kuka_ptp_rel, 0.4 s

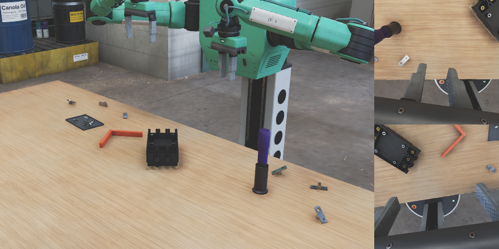R joints 94 34 -64 112 -76 115 -99, 482 -135 1154, 0 0 -100, 0 -100 0, 110. L joints 99 56 -79 119 103 -103 54, 480 254 1091, 0 0 -100, -19 -98 0, 30. Torso joints 612. Camera 1588 1117 1479, -68 -63 -37, -68 73 1

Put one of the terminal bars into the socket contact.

R: PTP_REL {A1 -0.25, A2 0.09, A3 -0.12, A4 0.16, A5 -0.24, A6 -0.18, A7 -0.05}
L: PTP_REL {A1 -8.11, A2 10.39, A3 -3.28, A4 7.87, A5 -8.22, A6 7.13, A7 -16.32}
SET_torso({t1 2.5})
